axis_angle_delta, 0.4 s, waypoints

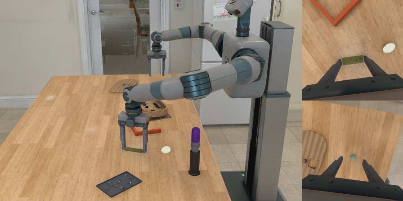R 455 -622 825, 0 1 -100, -100 0 0, 80. L 600 333 772, 0 0 -100, -94 33 0, 90. Base. Camera 562 1777 1562, -3 -93 -36, -100 3 -1

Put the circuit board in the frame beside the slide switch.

right position: 0.0 0.0 0.0
left position: -0.1 0.0 -0.1; gripper: 8.4
base: 0.0 0.0 0.0
